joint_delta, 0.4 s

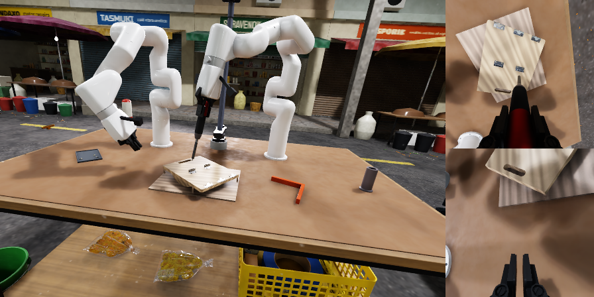R joints -12 3 2 137 26 67 -110, 395 -304 107, -28 47 -84, 94 -3 -34, 8. L joints 47 -4 -5 116 2 57 110, 426 -11 280, 11 -16 -98, 92 -35 16, 30. Camera 1171 142 391, -94 -9 -32, -12 99 7

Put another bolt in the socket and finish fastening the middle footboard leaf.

R479478470518451487759501 L446554456432482601408486
